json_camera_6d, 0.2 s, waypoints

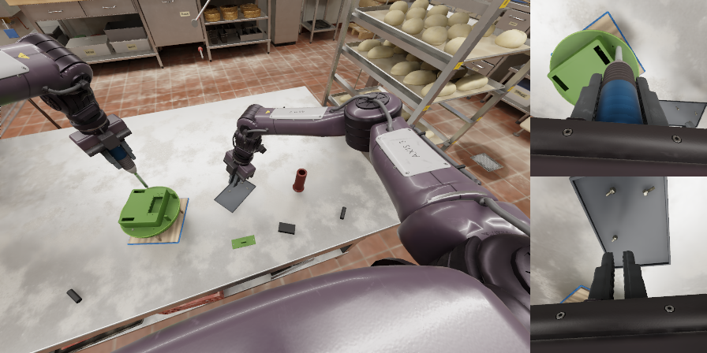R -120 22 741, -34 65 68, 68 67 -30, 9. L -412 -48 574, 0 60 80, 60 -64 48, 34. Base. Head -18 53. Camera 676, 0 -60 -80
{"right": {"position": [-0.120, 0.022, 0.741], "rotation": [0.651, -0.363, 0.666, 0.680, 0.670, -0.299], "gripper": 0.009}, "left": {"position": [-0.412, -0.048, 0.574], "rotation": [-0.802, -0.479, 0.356, 0.597, -0.640, 0.484], "gripper": 0.034}, "base": [0.000, 0.000, 0.000], "head": [-0.317, 0.924]}

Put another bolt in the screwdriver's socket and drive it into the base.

{"right": {"position": [-0.116, 0.013, 0.758], "rotation": [0.898, -0.177, 0.402, 0.388, 0.750, -0.536], "gripper": 0.010}, "left": {"position": [-0.411, -0.048, 0.575], "rotation": [-0.803, -0.479, 0.356, 0.597, -0.640, 0.484], "gripper": 0.000}, "base": [0.000, 0.000, 0.000], "head": [-0.317, 0.924]}
